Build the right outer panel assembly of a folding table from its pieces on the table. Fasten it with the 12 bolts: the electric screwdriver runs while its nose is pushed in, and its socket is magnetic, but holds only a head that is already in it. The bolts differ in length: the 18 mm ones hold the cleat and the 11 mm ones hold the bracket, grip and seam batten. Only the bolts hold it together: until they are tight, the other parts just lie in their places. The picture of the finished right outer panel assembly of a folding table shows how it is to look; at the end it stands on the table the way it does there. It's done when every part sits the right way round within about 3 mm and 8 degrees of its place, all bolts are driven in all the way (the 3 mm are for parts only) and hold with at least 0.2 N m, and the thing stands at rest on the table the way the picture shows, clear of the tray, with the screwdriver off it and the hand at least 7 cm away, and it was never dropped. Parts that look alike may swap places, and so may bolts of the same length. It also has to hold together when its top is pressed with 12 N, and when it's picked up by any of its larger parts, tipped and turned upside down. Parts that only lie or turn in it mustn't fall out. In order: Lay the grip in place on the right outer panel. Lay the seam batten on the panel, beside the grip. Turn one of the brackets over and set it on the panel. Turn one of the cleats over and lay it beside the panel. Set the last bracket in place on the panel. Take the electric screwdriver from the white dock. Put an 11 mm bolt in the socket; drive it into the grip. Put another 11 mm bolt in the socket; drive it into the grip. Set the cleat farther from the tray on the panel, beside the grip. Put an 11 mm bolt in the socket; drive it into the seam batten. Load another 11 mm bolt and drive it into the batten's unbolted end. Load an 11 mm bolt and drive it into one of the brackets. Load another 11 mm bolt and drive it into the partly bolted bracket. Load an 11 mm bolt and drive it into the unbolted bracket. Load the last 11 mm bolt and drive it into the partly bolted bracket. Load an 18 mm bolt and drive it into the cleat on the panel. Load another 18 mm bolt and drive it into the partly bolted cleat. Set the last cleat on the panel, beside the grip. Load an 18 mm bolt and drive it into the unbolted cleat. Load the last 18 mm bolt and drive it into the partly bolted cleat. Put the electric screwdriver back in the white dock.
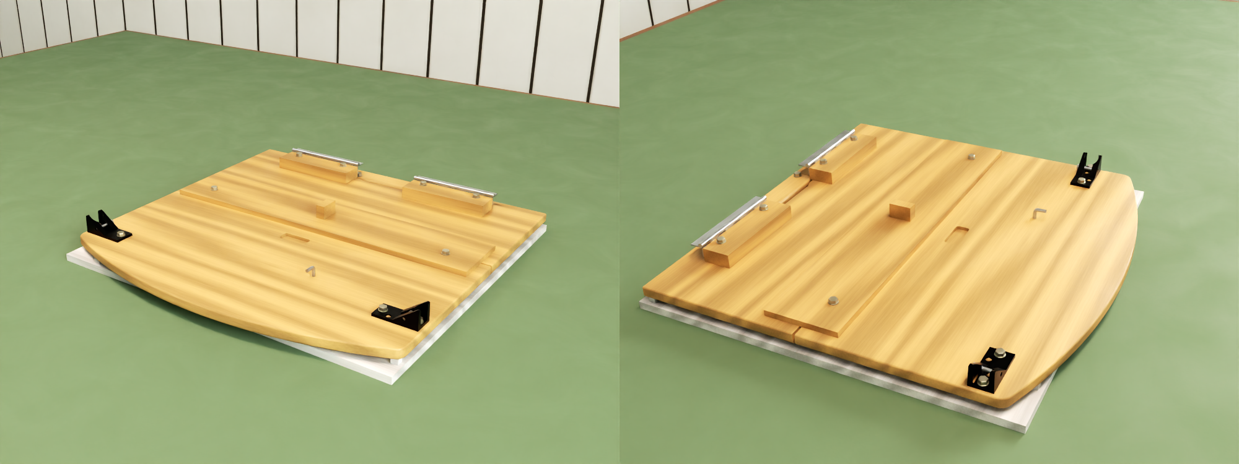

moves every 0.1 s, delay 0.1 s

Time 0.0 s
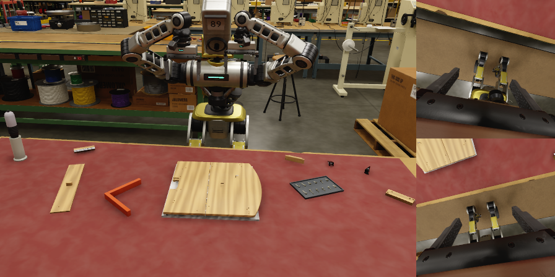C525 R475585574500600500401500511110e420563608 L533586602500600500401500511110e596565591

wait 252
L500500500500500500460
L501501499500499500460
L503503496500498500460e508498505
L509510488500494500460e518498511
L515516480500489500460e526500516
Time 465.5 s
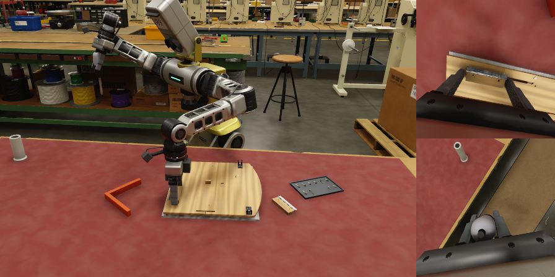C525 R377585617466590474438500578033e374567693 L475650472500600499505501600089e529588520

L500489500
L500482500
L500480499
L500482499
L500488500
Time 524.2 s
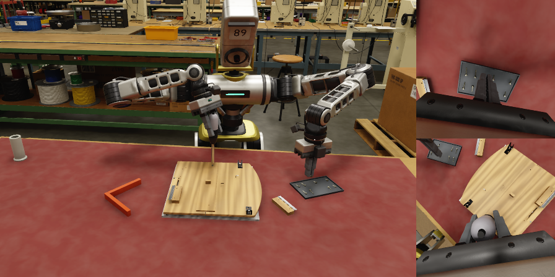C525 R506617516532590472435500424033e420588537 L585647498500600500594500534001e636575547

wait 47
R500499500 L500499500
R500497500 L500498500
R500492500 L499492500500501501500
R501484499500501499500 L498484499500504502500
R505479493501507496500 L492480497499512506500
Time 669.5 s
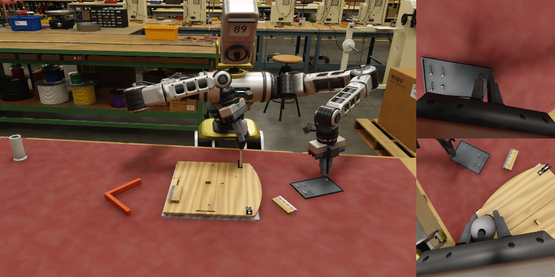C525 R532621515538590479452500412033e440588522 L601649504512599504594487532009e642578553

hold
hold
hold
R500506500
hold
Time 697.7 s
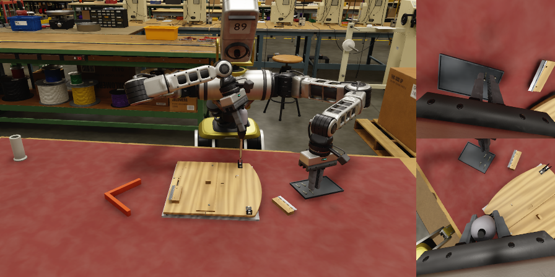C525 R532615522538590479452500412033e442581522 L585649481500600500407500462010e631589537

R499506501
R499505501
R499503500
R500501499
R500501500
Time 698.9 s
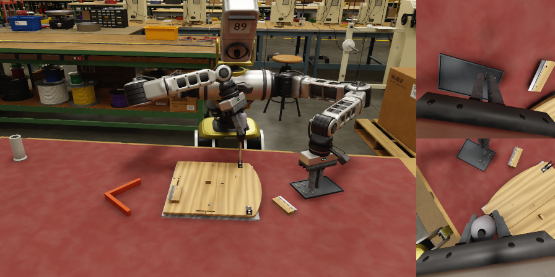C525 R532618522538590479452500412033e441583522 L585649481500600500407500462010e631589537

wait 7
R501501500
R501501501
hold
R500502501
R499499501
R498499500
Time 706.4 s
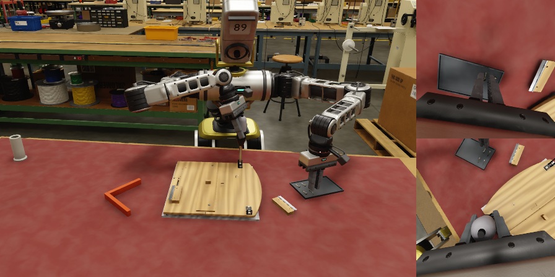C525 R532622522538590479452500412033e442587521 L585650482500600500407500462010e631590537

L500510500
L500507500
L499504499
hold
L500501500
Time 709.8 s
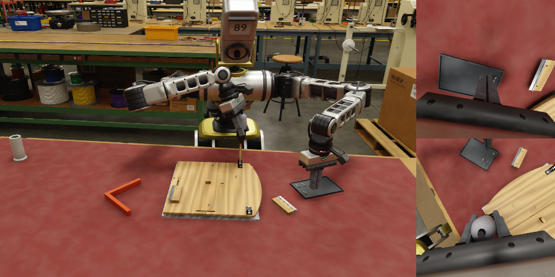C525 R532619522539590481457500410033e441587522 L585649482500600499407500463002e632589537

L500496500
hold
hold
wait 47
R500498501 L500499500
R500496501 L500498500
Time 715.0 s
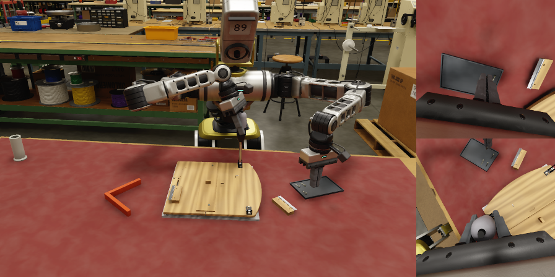C525 R532618522539590481457500410033e441586522 L585647482500600500407500463002e631588537

R500489500500501500500 L499491500500499501500
R500480497500502499500 L497483500500498502500
R498475488502510496500 L490480502501490508500
R494477476505522492500 L479483504502480515500
R492483464508533487500 L471488505504472522500
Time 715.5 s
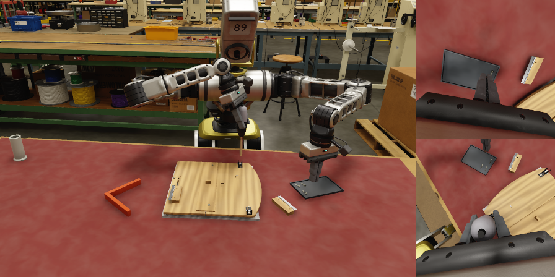C525 R532611520540589480451502413033e441583522 L583641482495600500410495457002e632586538

R492489457510539484500 L466493507506468526500
R491494452512542481500e486507506 L465495507509467527500
R489497448513543479500 L464495506513468528500
R488496451513540479500 L464495506516470528500
R490495459511533481500 L466495506518472529500e509514510
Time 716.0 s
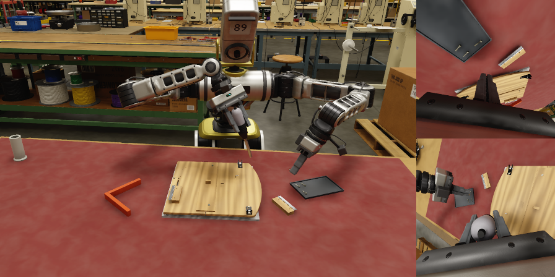C525 R527605497547582466413537469033e435585525 L565637485452588497456473414002e637592542

R494495473507523486500 L467495506519475527500
R496497487504512493500 L468496506519479524500
R498499495501505497500 L472497504514486517500
L480498502507493509500
L488499501503498503500
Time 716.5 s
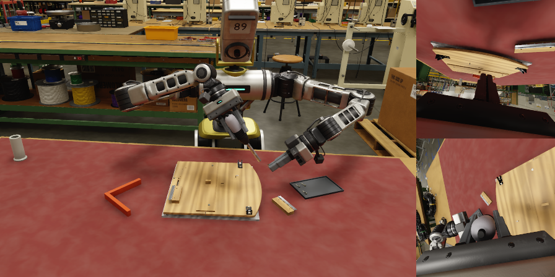C525 R524604484550576458418557507033e432588526 L548634487420560493504495400002e640599545

L495500500
hold
L499500500499500500500
hold
hold
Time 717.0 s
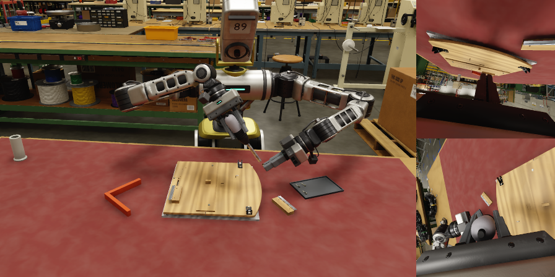C525 R524604484550576458418557507033e432588526 L545634487418557493506497400002e639600544

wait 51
L500499500
L498496500
L496494500
L496493500
L497494500
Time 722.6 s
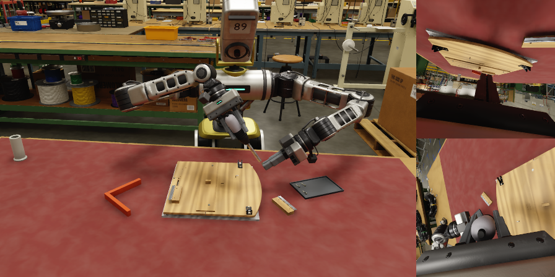C525 R524604484550576458418557507033e432588526 L544633487418557493506497400002e638599544

L497496500
L498498500
L498498500
hold
L498499500
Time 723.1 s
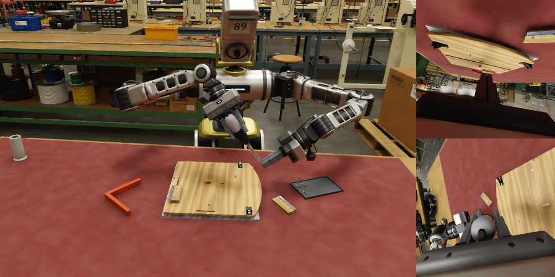C525 R524604484550576458418557507033e432588526 L543631487419558493506497400002e638599543

L498500500
L497500500
hold
L500499500
hold
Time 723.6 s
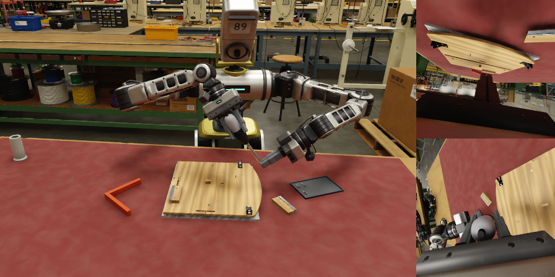C525 R524604484549576458418557507033e432588526 L542631487419558493506497400002e637599543

hold
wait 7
L500498500500500499500
L500498500500500496500
R501500500500498500500 L500498500501501494500
R501500500498496500500 L499498501502502493500
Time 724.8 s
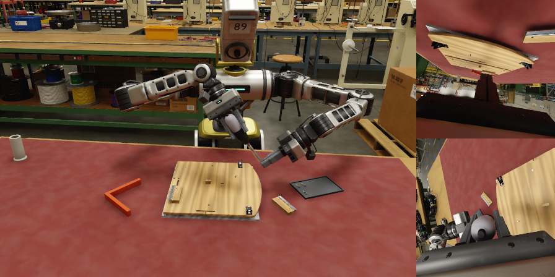C525 R524604484550576458418557507033e432588526 L543631487420560493506497400002e637597542

R501500500495493500500 L500499500504505494500
R502499500492489500500 L499499500506508497500
R502499500490486500500 L499499500507510500500
R502499501489484500500 L499499501507511501500
R502499501489484499500 L499499501507511500500
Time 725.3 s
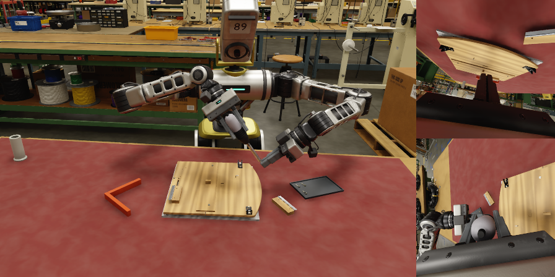C525 R525603484556571458419557487033e430590527 L543631487426566507495505400002e632596537

R501499500490485499500 L499499500508511500500
R501498501490485500500 L500500500508511500500
R502498501490485500500 L500500501508511500500
R501498501490485500500 L500500501507511500500
R501498501491486500500 L500500501507510500500
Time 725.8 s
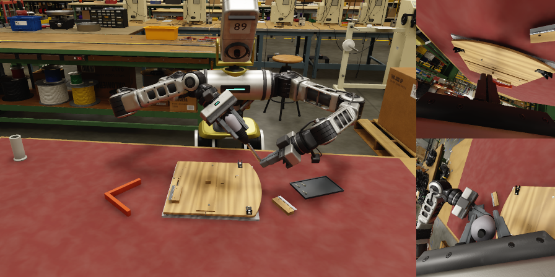C525 R526603484568563463427551454033e426595530 L543630487429563532475519405001e622597529

R501498501493489500500 L500500501505507500500
R500498501496494500500
L500500500501501500500
hold
R500500500
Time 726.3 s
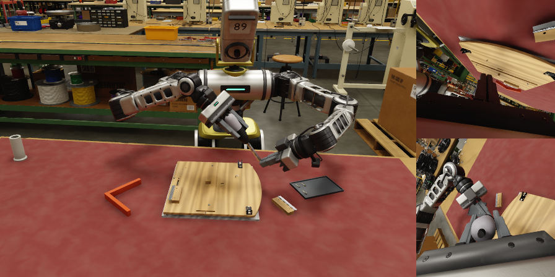C525 R526602485574559468436546438033e425598530 L542630488433560544465526410002e616598526

hold
hold
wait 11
L500501500500500500515
L500501500500500500512
hold
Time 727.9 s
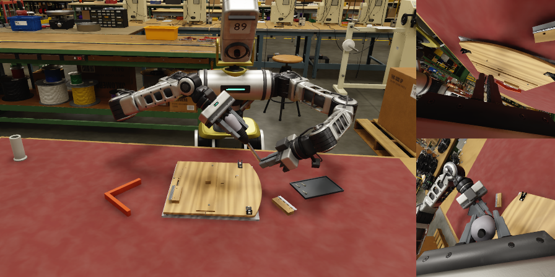C525 R526602484574559468436546438033e425598530 L542631488433560544465526410014e616598526

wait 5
L502499500
L506499498
L512498494
R500499500 L516495491
R499499500 L515494492
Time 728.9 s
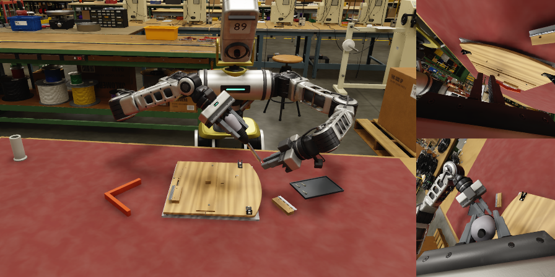C525 R526602484574559468436546438033e425598530 L545630487433560544465526410014e616598526

R497499500500501501500 L508496495
R488500498501503504500 L506496497500499498496
R476502496502505508500 L509494496501498496500
R462504494503507513500 L515495497505493491500
R452506492504510517500 L517500500509485483500e511484506
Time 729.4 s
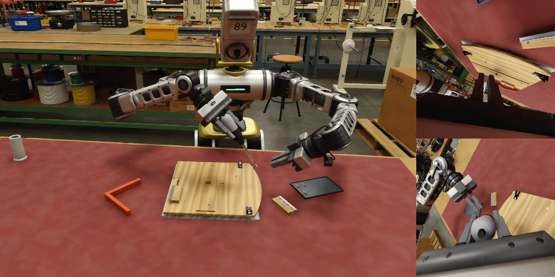C525 R521603483568564466431542441033e424596532 L551627483434562543467528410009e616596526

R444506491504512519500 L518505504512476475500
R438506491504513520500 L519509508514470470500
R438507491504513520500 L519513510515466469500
R443506491503512520500 L518511509513464470500e513478513
R454507493502510517500 L518511508510462472500
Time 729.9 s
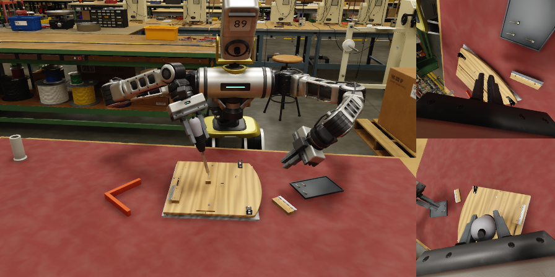C525 R491607478534585460410518461033e417588538 L561631486449579533526551418009e624587531

R468509495502507512500 L519511508508459472500
R482507497501504507500 L520510508506457474500
R492505499500502503500 L520511509503457476500e507479513
R498502500e498498503 L519511509501457478500
L520510509498455479500
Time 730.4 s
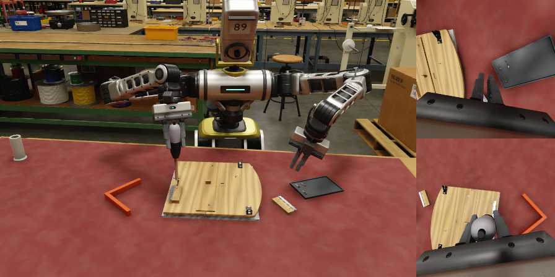C525 R476611476512590459404500471033e416588539 L571637491475596515592529473009e630576538

L519511509496458482500
R500499500 L515514507496465486500
L510518504497475491500
L506522501498487495500
L502519500499495498500
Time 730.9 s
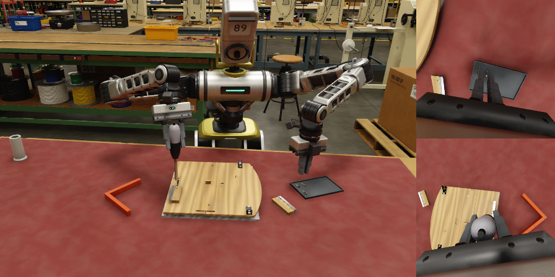C525 R476611476512590459404500472033e416587540 L579644495498600501593501538009e631569542

L500511500e502509497
hold
hold
hold
hold
hold
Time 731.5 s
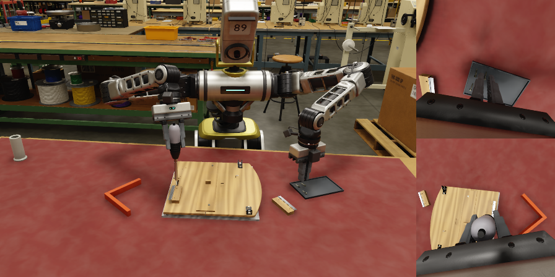C525 R476611476512590459404500472033e416587540 L580649495500600500591500542009e631572541

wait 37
R500502500
R500504500
R500506500
R500506500
R500505500
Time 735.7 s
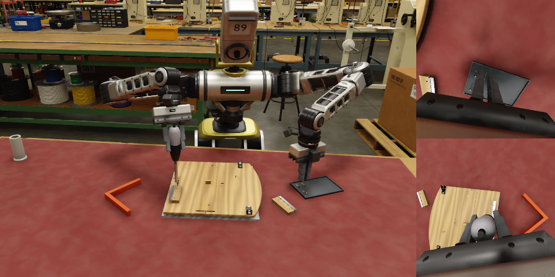C525 R476613475512590459404500471033e416588540 L580649495500600500591500542009e631572541

R500502500
R500500500
R500500500
hold
R500501501
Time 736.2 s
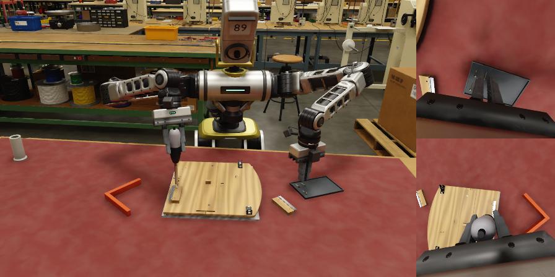C525 R476614475512590459404500471033e415589540 L580649495500600500591500542009e631572541

hold
R500501500
hold
hold
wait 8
R500501500
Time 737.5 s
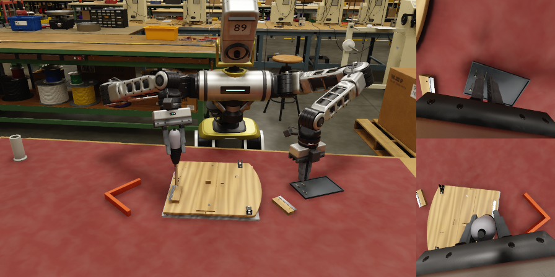C525 R476615475512590459404500472033e415589540 L580649495500600500591500542009e631572541

R500503500
R500504501
R500503501
hold
hold
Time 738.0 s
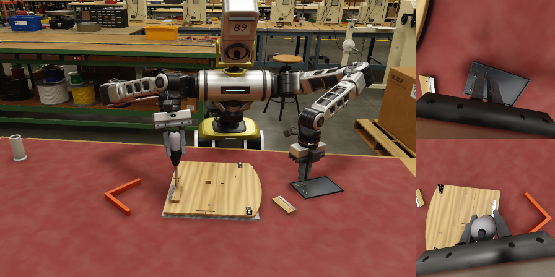C525 R476617475512590459404500472033e415590540 L580649495500600500591500542009e631572541

R500499500
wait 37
R500500500
R500504500
R500507500
R500508500
R500507500
hold
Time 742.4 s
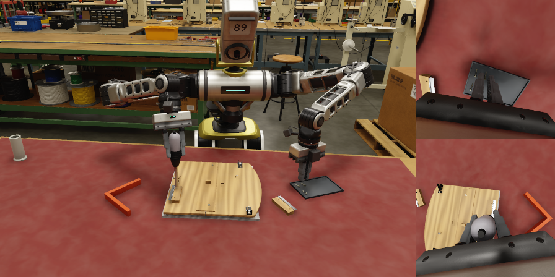C525 R476618475512590459404500472033e415590540 L580649495500600500591500542009e631572541

R500507500
hold
hold
hold
hold
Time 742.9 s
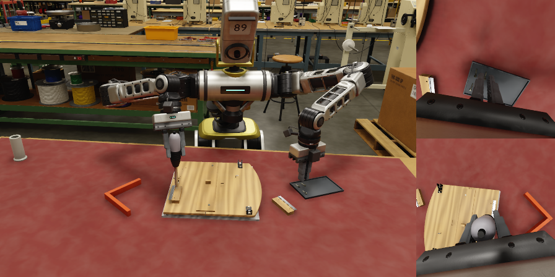C525 R476618476512590458404500472033e415590541 L580649495500600500591500542009e631572541

hold
hold
Re501510498
R500507500
hold
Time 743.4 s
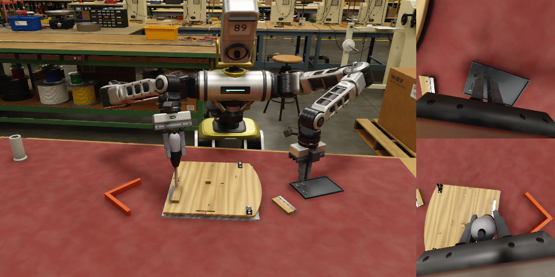C525 R476618476512590458404500472033e415592540 L580649495500600500591500542009e631573541

L500500500
hold
R500507499
hold
R500508500
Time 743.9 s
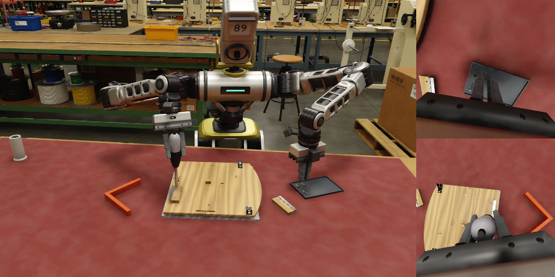C525 R476618475512590459404500472033e415592540 L580649495500600500591500542009e631573541

hold
hold
hold
hold
hold
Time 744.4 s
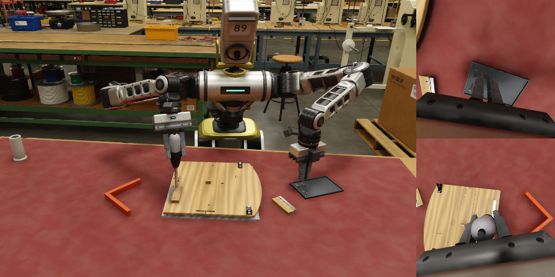C525 R476618476512590458404500472033e415593540 L580649495500600500591500542009e631573541

hold
hold
hold
R500508499
hold
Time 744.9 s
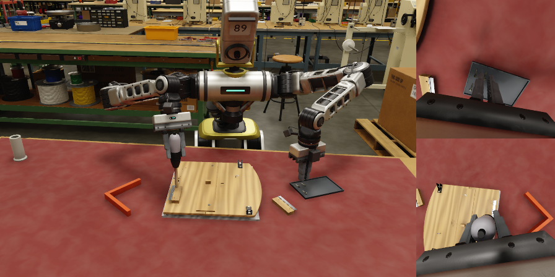C525 R476619476512590458404500472033e415593540 L580649495500600500591500542009e631573541

hold
hold
hold
hold
L500501500
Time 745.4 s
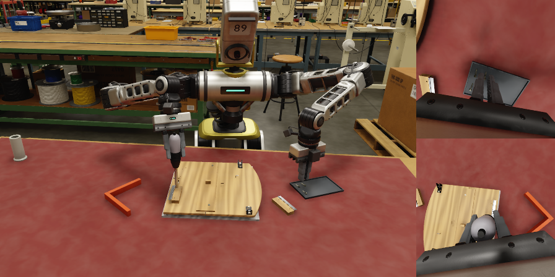C525 R476619475512590459404500472033e415593540 L580649495500600500591500542009e631573541

R500508500 L500503500
L500507500
L499510500500501500500
L499510500
L500509500
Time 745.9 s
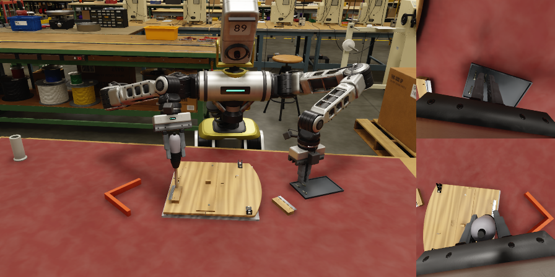C525 R476619476512590458404500471033e415593540 L580652495500600500591500541009e631574541

L500506500
R500508499 L500504499
hold
hold
L500500500500500500497
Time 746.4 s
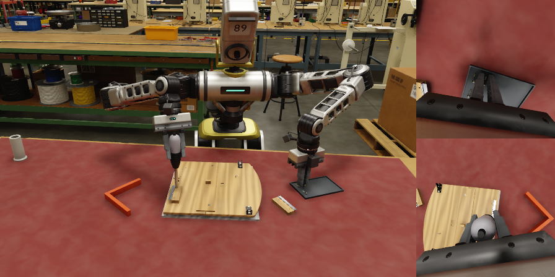C525 R476619475512590459404500472033e415593540 L580655495500600500591500541009e631575540

hold
R500508500 L500501499500500500497
hold
hold
L499500500500500500509
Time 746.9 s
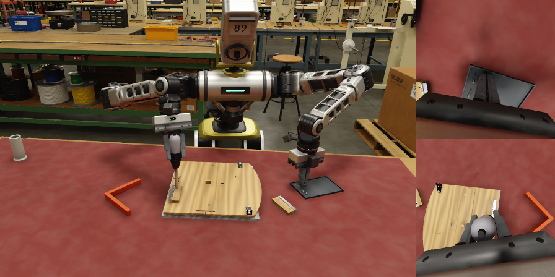C525 R476619476512590458404500471033e415593540 L580655495500600500591500541002e631575540

hold
hold
hold
R500508500
hold
